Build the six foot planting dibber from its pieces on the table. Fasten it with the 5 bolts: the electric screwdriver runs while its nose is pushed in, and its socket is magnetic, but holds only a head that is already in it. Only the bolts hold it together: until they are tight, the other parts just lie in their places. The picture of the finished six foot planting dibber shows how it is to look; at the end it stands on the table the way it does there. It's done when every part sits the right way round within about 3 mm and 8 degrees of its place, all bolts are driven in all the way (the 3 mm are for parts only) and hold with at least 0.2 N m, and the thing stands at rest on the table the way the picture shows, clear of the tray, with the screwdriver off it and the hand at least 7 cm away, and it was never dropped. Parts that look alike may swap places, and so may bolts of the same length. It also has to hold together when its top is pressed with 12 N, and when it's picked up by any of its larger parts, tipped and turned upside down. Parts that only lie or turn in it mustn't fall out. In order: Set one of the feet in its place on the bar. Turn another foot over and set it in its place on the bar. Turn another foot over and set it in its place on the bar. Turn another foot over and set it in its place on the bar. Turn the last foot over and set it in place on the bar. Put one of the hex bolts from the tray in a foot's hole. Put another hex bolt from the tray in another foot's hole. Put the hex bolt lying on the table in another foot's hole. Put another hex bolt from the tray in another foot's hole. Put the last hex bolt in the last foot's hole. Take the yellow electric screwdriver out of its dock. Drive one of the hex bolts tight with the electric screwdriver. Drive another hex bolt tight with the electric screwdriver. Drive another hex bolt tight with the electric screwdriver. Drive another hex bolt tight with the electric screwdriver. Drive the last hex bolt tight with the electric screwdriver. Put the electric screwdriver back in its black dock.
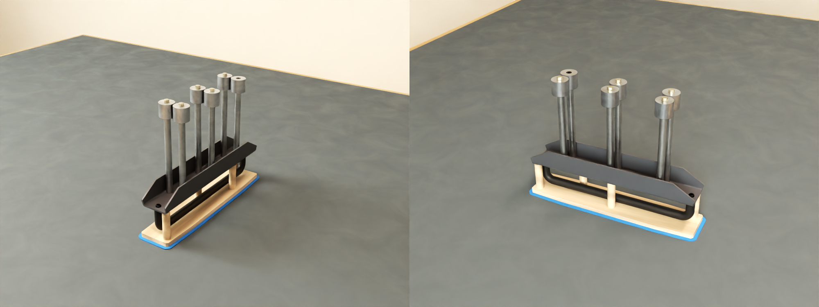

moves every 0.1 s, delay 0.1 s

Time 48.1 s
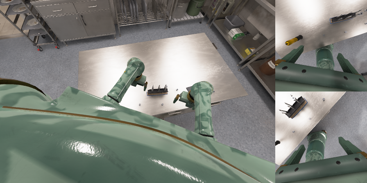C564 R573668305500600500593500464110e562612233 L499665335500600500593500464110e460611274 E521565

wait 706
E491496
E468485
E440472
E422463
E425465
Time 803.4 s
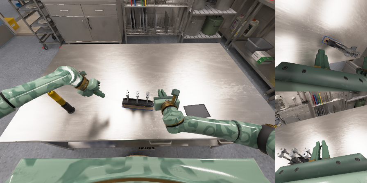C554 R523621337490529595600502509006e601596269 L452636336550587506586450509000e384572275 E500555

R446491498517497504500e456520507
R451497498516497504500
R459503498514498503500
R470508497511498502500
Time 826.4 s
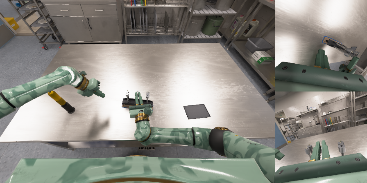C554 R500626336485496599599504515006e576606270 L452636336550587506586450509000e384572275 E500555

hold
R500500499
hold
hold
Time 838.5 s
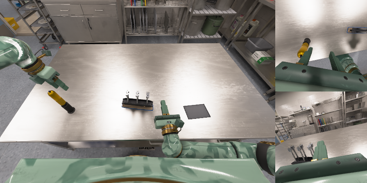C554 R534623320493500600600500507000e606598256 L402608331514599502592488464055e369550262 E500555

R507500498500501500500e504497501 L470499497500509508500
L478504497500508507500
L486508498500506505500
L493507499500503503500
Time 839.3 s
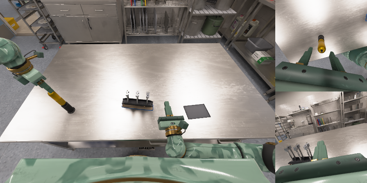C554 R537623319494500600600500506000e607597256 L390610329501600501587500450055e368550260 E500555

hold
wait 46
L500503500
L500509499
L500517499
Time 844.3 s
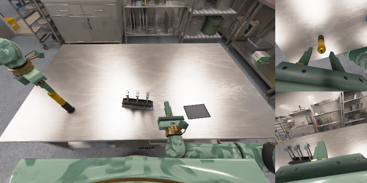C554 R537623319494500600600500506000e607597256 L390612329501600501587500450055e368551261 E500555

L499523499
L499528499500500501500
L500529499
L501526499
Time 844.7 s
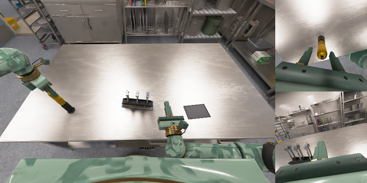C554 R537623319494500600600500506000e607597256 L390624329500600500587500450055e369555261 E500555

L500522499
L499514499
L500507499
L500502499
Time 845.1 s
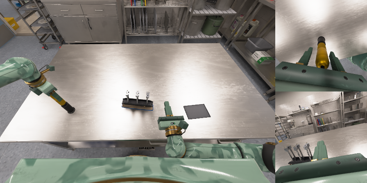C554 R537623319494500600600500506000e607597256 L390630329500600500587500450055e370557262 E500555

hold
L500500500
L500500500500500500460
L500500500500500500460
L500499500500500500460
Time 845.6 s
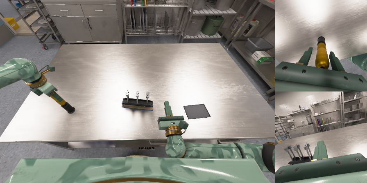C554 R537623319494500600600500506000e607597256 L390630329500600500587500450038e370557262 E500555

L499499500500500501490
L499499501500500501490
L499499500500500501490
hold
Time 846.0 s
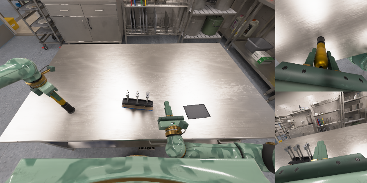C554 R537623319494500600600500506000e607597256 L390630329501600500587499450033e370557262 E500555

hold
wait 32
L499497500
L499493501
L499484501
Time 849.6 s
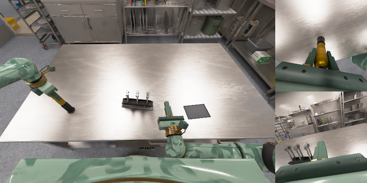C554 R537623319494500600600500506000e607597256 L390629329500600500587500450033e370557262 E500555

L499473500
L501462499
L504455499
L510453500
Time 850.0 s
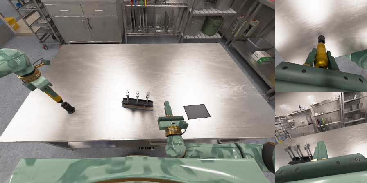C554 R537623319494500600600500506000e607597256 L390615329500600500587500450033e369552261 E500555

L516454501
L527458502
L538464502
L546469502
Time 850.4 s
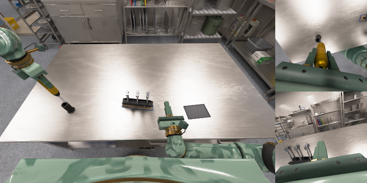C554 R537623319494500600600500506000e607597256 L403597329499600500587501450033e370548264 E500555

L550473503
L553478503
L555481503
L555484501
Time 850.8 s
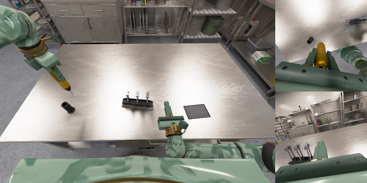C554 R537623319494500600600500506000e607597256 L421589330499600500587501450033e376546276 E500555

L554484501501500499500
L554485502
L555487503
L556488503
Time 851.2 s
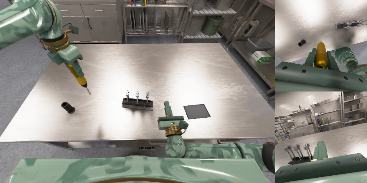C554 R537623319494500600600500506000e607597256 L444584331500600500587501450033e386542289 E500555

L555488502
L554489502
L554492502
L555495502
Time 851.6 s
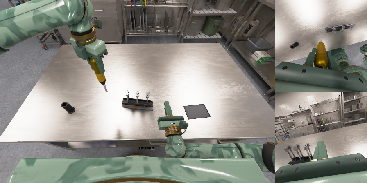C554 R537623319494500600600500506000e607597256 L466580332499600500587500450033e402537301 E500555

L554497502e545498520
L553499502
L551501503
L543506503
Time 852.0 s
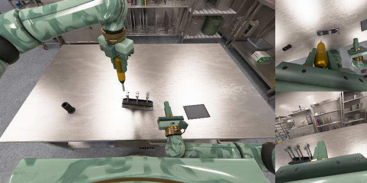C554 R537623320494500600600500506000e607598256 L491581334499600500587501450033e421537309 E500555

L535510502
L524514501
L515514500
L508512500
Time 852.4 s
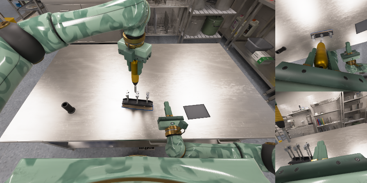C554 R537623320494500600600500506000e607598256 L500587334500600500587500450033e432540311 E500555

L502509501e503511500
L500505501
L499502500
L500501499
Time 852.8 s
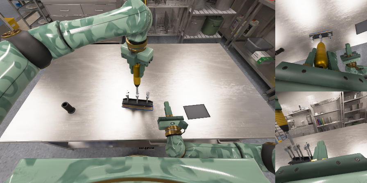C554 R537623320494500600600500506000e607598256 L501590335500600500587500450033e432543311 E500555

L500501500
hold
L500499500
hold
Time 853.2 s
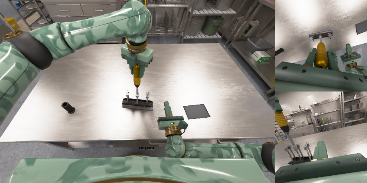C554 R537623320494500600600500506000e607598256 L501590335500600500587500450033e432543311 E500555

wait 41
L500499499500499500500
L500499499500494500500
L500498499501488500500
L500498500501485500500
L500498499500484500500
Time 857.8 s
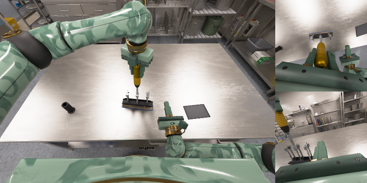C554 R537623320494500600600500506000e607598256 L501590335500600501593501463033e432542311 E500555

L500498499500484500500
L500498499500485500500
L499499499500487500500
L499499499500489500500
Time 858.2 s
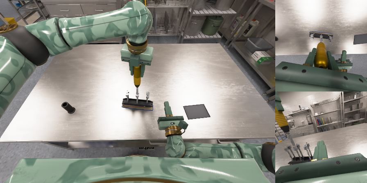C554 R537623320494500600600500506000e607598256 L501590335499600501598501482033e432539311 E500555

L500500499
L500500499500498500500
hold
hold
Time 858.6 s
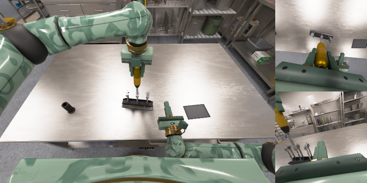C554 R537623320494500600600500506000e607598256 L501591335499600501599501489033e432539311 E500555

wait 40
L500499500
L500500500
L500500500
hold
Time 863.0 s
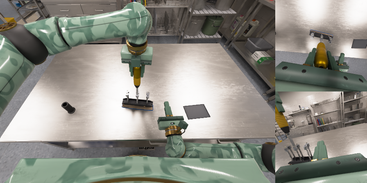C554 R537623320494500600600500506000e607598256 L501591335499600501599501489033e432539311 E500555

L500499500
hold
L500500499
hold
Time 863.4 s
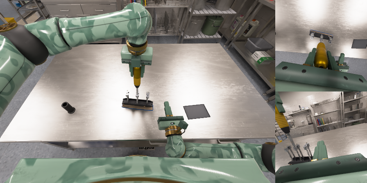C554 R537623320494500600600500506000e607598256 L501591335499600500599501489033e432540311 E500555

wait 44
L500501500
L500502500
hold
L499503500
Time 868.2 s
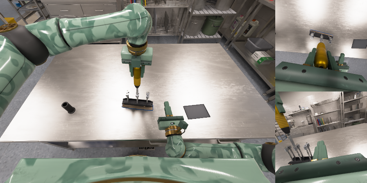C554 R537623320494500600600500506000e607598256 L501592335499600500599501489033e432540311 E500555

hold
L499503500
L500503500
hold
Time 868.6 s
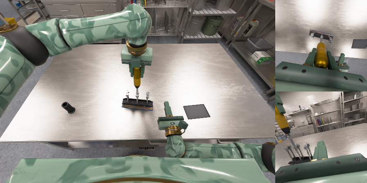C554 R537623320494500600600500506000e607598256 L501592335500600500599500489033e432540311 E500555

hold
hold
L500503500
hold
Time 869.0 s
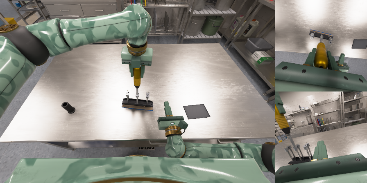C554 R537623320494500600600500506000e607598256 L501592335499600500599501489033e432540311 E500555

L500503499
hold
hold
hold
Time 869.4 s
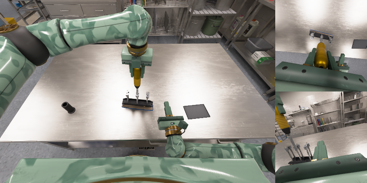C554 R537623320494500600600500506000e607598256 L501592335499600501599501489033e432540311 E500555

L500503499
hold
L500503500
hold
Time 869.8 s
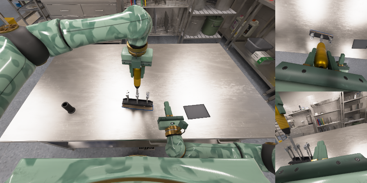C554 R537623320494500600600500506000e607598256 L501593335499600501599501489033e432540311 E500555

L500503500
hold
hold
hold
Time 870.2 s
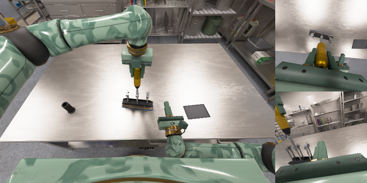C554 R537623320494500600600500506000e607598256 L501593335499600500599501489033e432540311 E500555

hold
hold
hold
hold
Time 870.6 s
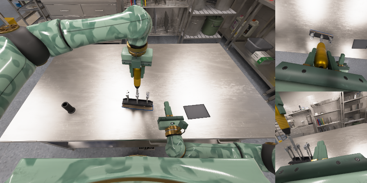C554 R537623320494500600600500506000e607598256 L501593335499600500599501489033e432540311 E500555

hold
hold
L500503499
hold
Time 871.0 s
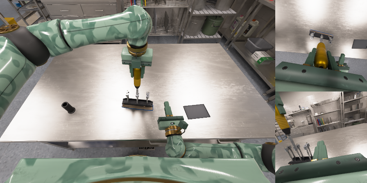C554 R537623320494500600600500506000e607598256 L501593335499600501599501489033e432540311 E500555

hold
L500503500
hold
hold
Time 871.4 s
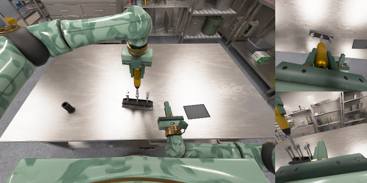C554 R537623320494500600600500506000e607598256 L501593335499600500599501489033e432541311 E500555

L500503499
L499503499
hold
L499503500
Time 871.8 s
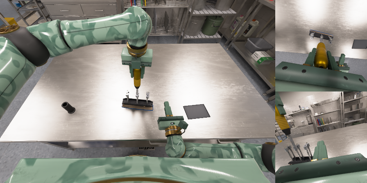C554 R537623320494500600600500506000e607598256 L501593335500600501599501489033e432541311 E500555

L500504500
hold
hold
L500502500
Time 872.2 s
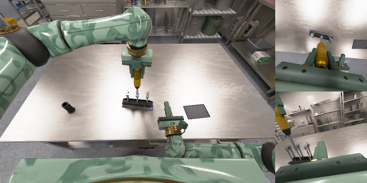C554 R537623320494500600600500506000e607598256 L501593335499600501599501489033e432541311 E500555

hold
hold
hold
hold
